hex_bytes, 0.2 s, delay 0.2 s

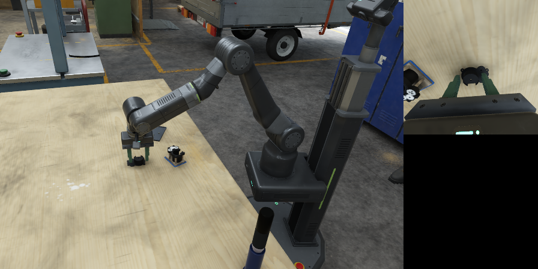R -197 705 908, -3 99 13, -97 1 -25, 50. Base. Camera 1488, 3 54 84, 100 -6 0

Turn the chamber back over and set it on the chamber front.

7FE8008007FC8257FE8B7800800800
